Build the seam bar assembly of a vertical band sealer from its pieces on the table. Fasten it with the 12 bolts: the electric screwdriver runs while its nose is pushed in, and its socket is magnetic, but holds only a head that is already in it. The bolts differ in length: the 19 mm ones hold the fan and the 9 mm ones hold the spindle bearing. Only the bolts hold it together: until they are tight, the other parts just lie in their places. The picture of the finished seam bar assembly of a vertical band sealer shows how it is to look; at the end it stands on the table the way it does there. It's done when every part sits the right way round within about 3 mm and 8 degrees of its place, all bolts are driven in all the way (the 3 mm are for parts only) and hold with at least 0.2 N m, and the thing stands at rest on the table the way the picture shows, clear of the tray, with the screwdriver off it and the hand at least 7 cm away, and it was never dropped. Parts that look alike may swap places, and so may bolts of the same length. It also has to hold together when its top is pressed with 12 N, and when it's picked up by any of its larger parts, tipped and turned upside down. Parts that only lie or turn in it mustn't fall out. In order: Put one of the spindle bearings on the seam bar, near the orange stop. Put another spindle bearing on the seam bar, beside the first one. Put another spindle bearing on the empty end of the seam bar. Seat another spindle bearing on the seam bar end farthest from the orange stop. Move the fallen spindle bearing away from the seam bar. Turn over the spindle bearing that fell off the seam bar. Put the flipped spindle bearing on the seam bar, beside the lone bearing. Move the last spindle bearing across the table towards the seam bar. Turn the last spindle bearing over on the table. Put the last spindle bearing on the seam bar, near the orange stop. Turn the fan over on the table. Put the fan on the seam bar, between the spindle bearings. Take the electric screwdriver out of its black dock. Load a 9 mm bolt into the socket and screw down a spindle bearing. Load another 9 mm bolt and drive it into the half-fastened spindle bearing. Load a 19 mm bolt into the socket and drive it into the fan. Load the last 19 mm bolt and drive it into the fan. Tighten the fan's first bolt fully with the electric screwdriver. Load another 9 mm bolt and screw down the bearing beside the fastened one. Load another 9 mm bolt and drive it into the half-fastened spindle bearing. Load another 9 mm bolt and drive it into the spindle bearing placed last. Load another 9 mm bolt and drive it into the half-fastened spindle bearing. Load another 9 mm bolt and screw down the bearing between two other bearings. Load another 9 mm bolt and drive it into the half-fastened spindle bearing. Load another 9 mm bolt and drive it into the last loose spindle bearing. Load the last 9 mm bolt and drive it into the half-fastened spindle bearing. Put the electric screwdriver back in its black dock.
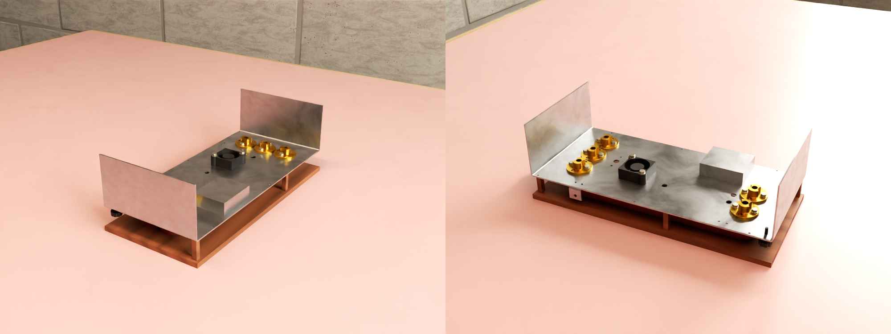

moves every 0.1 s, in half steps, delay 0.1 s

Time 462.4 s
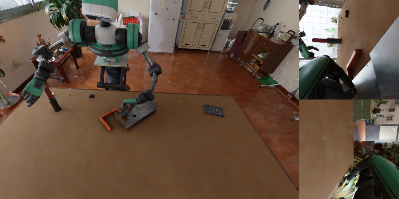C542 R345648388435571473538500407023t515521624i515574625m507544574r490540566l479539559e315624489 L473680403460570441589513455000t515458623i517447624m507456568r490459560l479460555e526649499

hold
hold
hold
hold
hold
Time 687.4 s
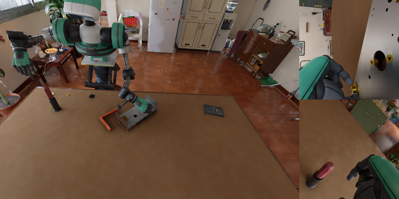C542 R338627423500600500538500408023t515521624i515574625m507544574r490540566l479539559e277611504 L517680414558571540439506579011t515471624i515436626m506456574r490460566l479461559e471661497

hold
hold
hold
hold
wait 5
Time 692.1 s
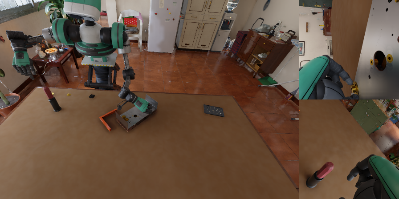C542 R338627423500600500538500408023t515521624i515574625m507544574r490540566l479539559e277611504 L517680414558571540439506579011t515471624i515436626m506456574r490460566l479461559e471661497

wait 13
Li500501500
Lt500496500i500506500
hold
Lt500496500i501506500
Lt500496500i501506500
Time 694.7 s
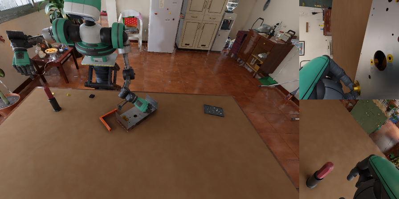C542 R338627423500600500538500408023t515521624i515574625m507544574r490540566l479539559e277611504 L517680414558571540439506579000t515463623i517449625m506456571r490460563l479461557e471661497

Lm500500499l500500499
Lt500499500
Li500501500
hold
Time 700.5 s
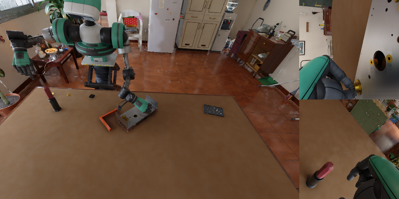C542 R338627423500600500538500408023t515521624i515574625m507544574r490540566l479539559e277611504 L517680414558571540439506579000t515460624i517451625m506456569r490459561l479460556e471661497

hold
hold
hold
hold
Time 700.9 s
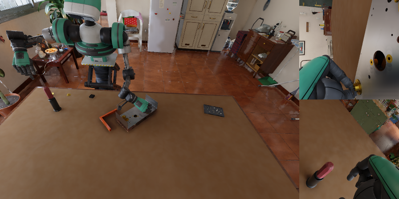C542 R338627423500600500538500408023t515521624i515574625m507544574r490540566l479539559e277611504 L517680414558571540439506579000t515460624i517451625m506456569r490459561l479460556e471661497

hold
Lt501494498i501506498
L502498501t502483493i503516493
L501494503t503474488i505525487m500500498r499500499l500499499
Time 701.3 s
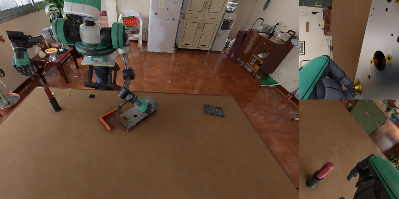C542 R338627423500600500538500408023t515521624i515574625m507544574r490540566l479539559e277611504 L517680414558571540439506579000t515459624i517452625m506456569r490459561l479460556e471661497

L503490502t503479491i504520490m500500497r499500498l500499498
L503486502t507482492
L502482501t507495497i501502498m500500501r500500501l500501500
L498478499t506510502i498485504m500500502r500501504l501502503
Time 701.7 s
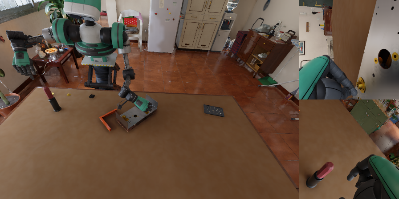C542 R338627423500600500538500408023t515521624i515574625m507544574r490540566l479539559e277611504 L517678414558571540439506579000t510449620i519463620m506456567r490459559l479459554e471661497

L497476498t505520504i496475505m500501507r500500504l500501503
L497478498t505521505i497477506m500500506r500499503
L498486499t505521506i496475507m500500504r500500502l500500502
Lt504521507r500501503l500500503
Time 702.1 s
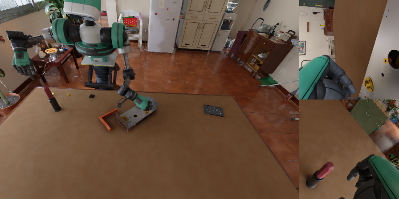C542 R338627423500600500538500408023t515521624i515574625m507544574r490540566l479539559e277611504 L517673414558571540439506579000t508454619i518455620m506456574r490459564l479461557e471661496

Lt505510503
hold
hold
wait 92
L498498499499498502500t500499500e506498499
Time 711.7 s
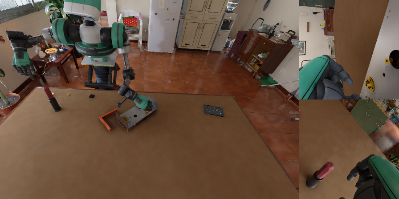C542 R338627423500600500538500408023t515521624i515574625m507544574r490540566l479539559e277611504 L517673414558571540439506579010t515471625i515436625m506456574r490460566l479461560e471661496

L492496497492492509500e510494492
L487494494486486517500e509490487
L484496492484484521500
L485500490485486519500e500494486
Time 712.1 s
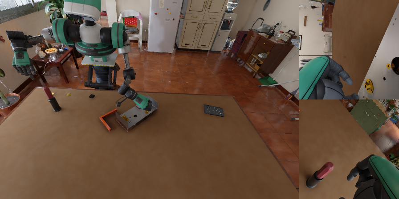C542 R338626423500600500538500408023t515521624i515574625m507544574r490540566l479539559e277611504 L515673413550577539433506574009t515470625i515436625m506456574r490460566l479461560e473660494

L489502495
L497500498498496503500
hold
hold
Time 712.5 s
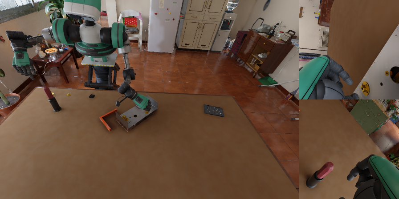C542 R338627423500600500538500408023t515521624i515574625m507544574r490540566l479539559e277611504 L512673412543582537429505570009t515470625i515436625m506456574r490460566l479461560e473659492

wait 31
L500504500
L500514500
L500520500
L499520502497500501500
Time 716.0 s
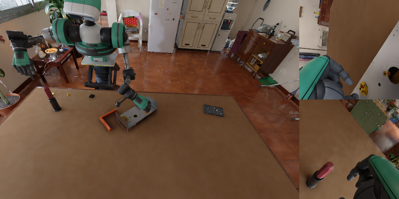C542 R338627423500600500538500408023t515521624i515574625m507544574r490540566l479539559e277611504 L512675412543582538429505570009t515470625i515436625m506456574r490460566l479461560e472659492

L499516502
L502514501
L502510501
L502510501
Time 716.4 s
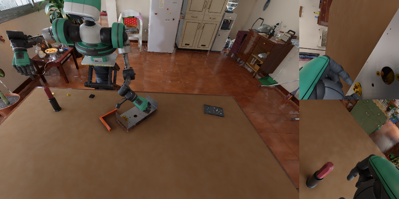C542 R338627423500600500538500408023t515521624i515574625m507544574r490540566l479539559e277611504 L512678412543583537429506570009t515470625i515436625m506456574r490460566l479461560e472660494

L500508500
L500506500
L502506501
L502506501
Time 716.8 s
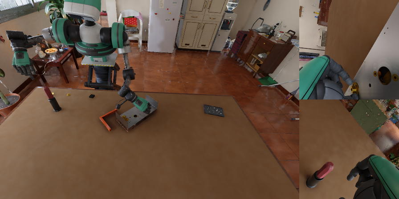C542 R338627423500600500538500408023t515521624i515574625m507544574r490540566l479539559e277611504 L512680412543583537429506570009t514470624i515436625m506456574r490460567l479461560e472660494

L502506501t501495500i500504500
Lt502495500
Lt502495500i500505500
Lt502495500i501505500
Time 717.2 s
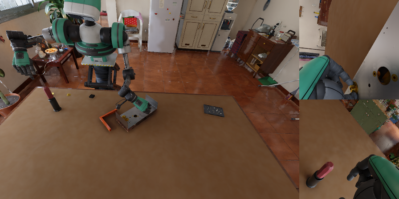C542 R338627423500600500538500408023t515521624i515574625m507544574r490540566l479539559e277611504 L512680412543583537429506570003t513466624i515439625m506456574r490460567l479461560e472660494

Lt502499500i500501500
Lt502495498i501505498m500500499r500500499l500500499
Lt502490497i501510497m500500497r500500497l500500497
Ll501500497
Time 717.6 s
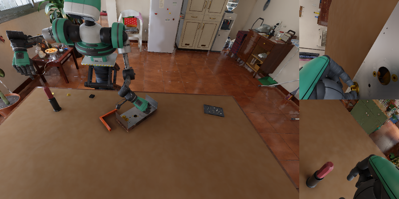C542 R338627423500600500538500408023t515521624i515574625m507544574r490540566l479539559e277611504 L512680412543583537429506570000t514463624i516442625m506456574r490460566l479461559e472660494

Li501506498m500500497r500500497
Lt501498499m500500497r500500497l501499498
Lm500500497r500500497l500500498
Lm500500497r500500497l500500498
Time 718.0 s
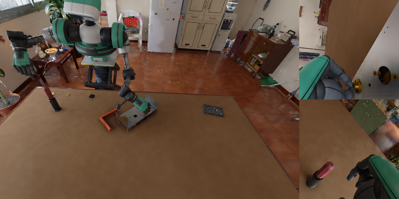C542 R338626423500600500538500408023t515521624i515574625m507544574r490540566l479539559e277611504 L513680412543583537429506570000t515457622i517448623m506456569r490460562l479460556e472660494

Lm500500497r500499497l500500498
Lm500500497r500499497l500499498
Lm500500497r500499497l500499498
Lm500500497r500499498l500499498
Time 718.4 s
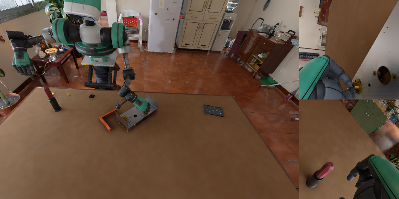C542 R338627423500600500538500408023t515521624i515574625m507544574r490540566l479539559e277611504 L513680412543583536429506570000t515457622i517448623m506456566r490459558l479460553e472660494

Lm500499498
Lr500499499l500499499
Lm500499499r500499499
hold
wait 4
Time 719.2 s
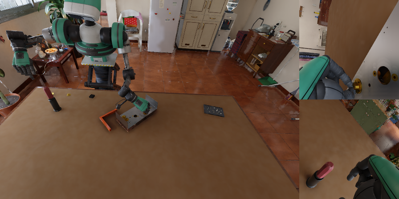C542 R338627423500600500538500408023t515521624i515574625m507544574r490540566l479539559e277611504 L513680412543583536429506570000t515457622i517448623m507455563r490457556l479458551e472660494

hold
hold
hold
hold
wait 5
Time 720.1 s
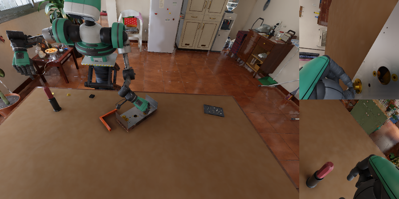C542 R338626423500600500538500408023t515521624i515574625m507544574r490540566l479539559e277611504 L513680412543583536429506570000t515457622i517448623m507455563r490457556l479458551e472660494

hold
hold
hold
hold
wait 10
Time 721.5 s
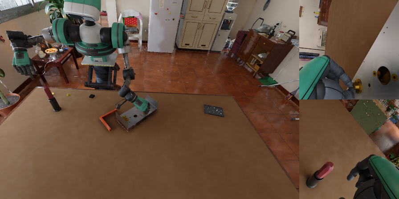C542 R338626423500600500538500408023t515521624i515574625m507544574r490540566l479539559e277611504 L513680412543583536429506570000t515457622i517448623m507455563r490457556l479458551e472660494

hold
hold
hold
hold
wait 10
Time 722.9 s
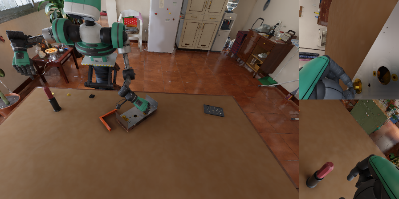C542 R338626423500600500538500408023t515521624i515574625m507544574r490540566l479539559e277611504 L513680412543583536429506570000t515457622i517448623m507455563r490457556l479458551e472660494

hold
hold
hold
hold
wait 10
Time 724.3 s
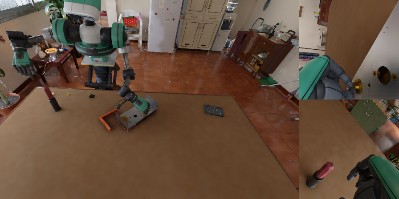C542 R338626423500600500538500408023t515521624i515574625m507544574r490540566l479539559e277611504 L513680412543583537429506570000t515457622i517448623m507455563r490457556l479458551e472660494

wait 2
Lt501493498i501506498m500500501r500500501
L502500501t502483493i503516493m500501502r500500502l500500501
L502494501t504473486i505526485r500500501
L503488502t505474486m499500500
L503484502t508478488m500500499l500500499
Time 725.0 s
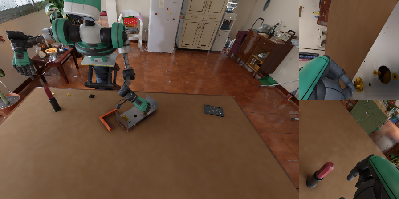C542 R338627423500600500538500408023t515521624i515574625m507544574r490540566l479539559e277611504 L512680412543583537429505570000t511452620i518452622m507456564r490457557l478458552e472660494

L502480501t507493497i501505497m500500502r500501502l500501501
L498478496t506511504i498488505m500501507r500502506l500502505
L492476490t504522506i496477507m500503507r500502508l500502507
L487480487t504522506i496478507m500501507r500501506
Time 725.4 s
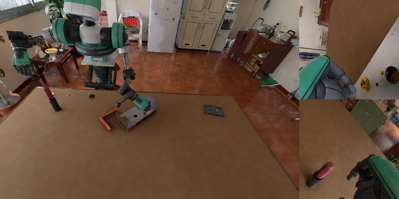C542 R338626423500600500538500408023t515521624i515574625m507544574r490540566l479539559e277611504 L513675412543583536429506570000t510448618i519458619m506456568r490459561l479460555e472660493

L486486486t504522507m500500505l500501503
L486492486t506512504i498488503m500500502
L489496491m500500501
hold
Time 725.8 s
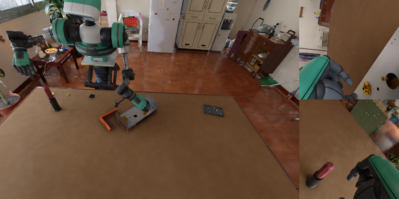C542 R338627423500600500538500408023t515521624i515574625m507544574r490540566l479539559e277611504 L510673409543583537429506570008t514469624i515437625m506457574r490460566l479461559e471658490

hold
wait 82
L500498500500494500500t500503500i499497500
L498498496500482500500
L496498495500478500500i500497500
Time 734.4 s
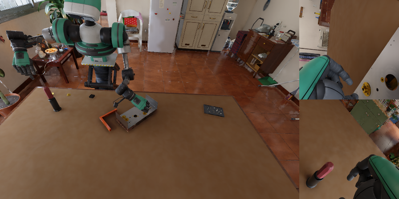C542 R338627423500600500538500408023t515521624i515574625m507544574r490540566l479539559e277611504 L510673409542583537428506569009t515470625i515436625m506457574r490460566l479461560e471658489

hold
hold
L499500502
hold
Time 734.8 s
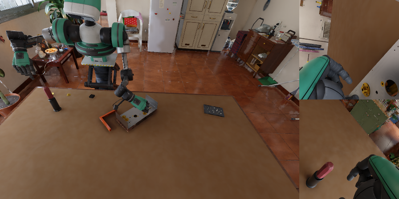C542 R338627423500600500538500408023t515521624i515574625m507544574r490540566l479539559e277611504 L509673408539583541422506562013t515473625i515433625m506457574r490460566l479461560e469656486

hold
hold
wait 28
L500506500
L500514500
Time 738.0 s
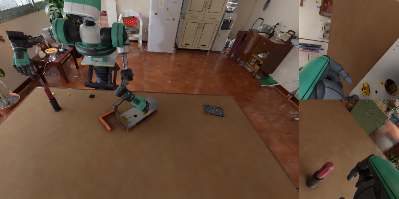C542 R338627423500600500538500408023t515521624i515574625m507544574r490540566l479539559e277611504 L509673408539583541422506562013t515473625i515433625m506457574r490460566l479461560e469656486

L500520500
L500518500
L499516502
L499514502
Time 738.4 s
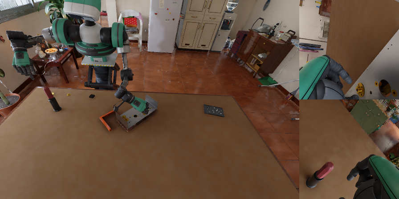C542 R338627423500600500538500408023t515521624i515574625m507544574r490540566l479539559e277611504 L509676408539583541422505562013t515473625i515433625m506457574r490460566l479461560e469657486

L499512502
L502510501
L502508501
L500506500
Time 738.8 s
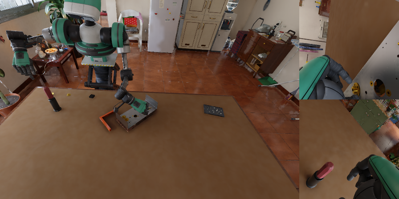C542 R338627423500600500538500408023t515521624i515574625m507544574r490540566l479539559e277611504 L509679408539583541422505562013t515473625i515433625m506457574r490460566l479461560e468657487

hold
L500504500
Lt501501500
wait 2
Lt502501500
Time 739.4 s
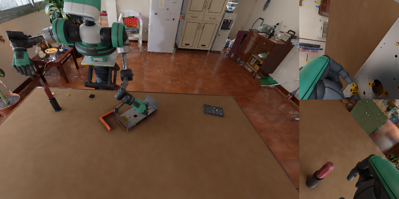C542 R338627423500600500538500408023t515521624i515574625m507544574r490540566l479539559e277611504 L509680408539583541422505562013t514473624i515433625m506457574r490460566l478461560e468657487

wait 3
Lt502501500
hold
Lt502500501
Lt502500501
hold
hold
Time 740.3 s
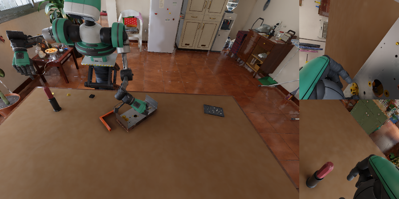C542 R338627423500600500538500408023t515521624i515574625m507544574r490540566l479539559e277611504 L509680408538583541422505562013t514473624i515433625m506457574r490460566l478461560e468657487

hold
hold
hold
L500502500
Lt502501500
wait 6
